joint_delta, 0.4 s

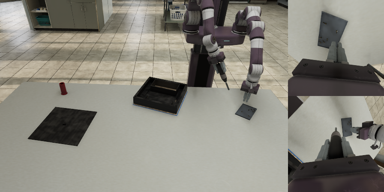R joints -10 9 67 72 56 34 -6, 436 -16 244, 9 48 -87, 51 73 46, 35. L joints -6 67 30 41 -3 48 159, 548 144 99, -9 5 -100, -49 -87 0, 6. Torso joints 827. Base. Camera 1685 -453 877, -82 -5 -56, -6 100 0

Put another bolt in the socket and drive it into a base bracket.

R501499500500501501499490 L500500500500500500500502 B500500500
